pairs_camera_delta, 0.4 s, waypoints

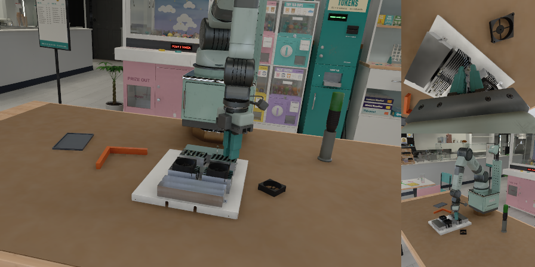R 85 54 896, -6 94 33, 61 30 -73, 14. Camera 428, 7 -94 -33

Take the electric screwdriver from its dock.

position x=+22 y=-35 z=-11 rotation rx=+0.5 ry=+0.0 rz=+0.1
